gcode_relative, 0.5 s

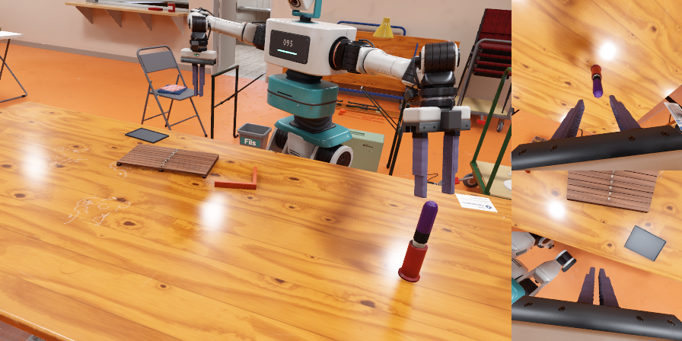R 376 -248 178, 0 0 -100, 64 -76 0, 10. L 447 753 228, 13 31 -94, -93 36 -1, 61. Base. Camera 1171 1006 570, -60 -67 -44, -76 64 7

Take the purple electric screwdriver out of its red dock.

T2 G91 G1 X-4.0 Y8.1 Z-2.8 A0.3 B0.3 C-1.2 S60.9
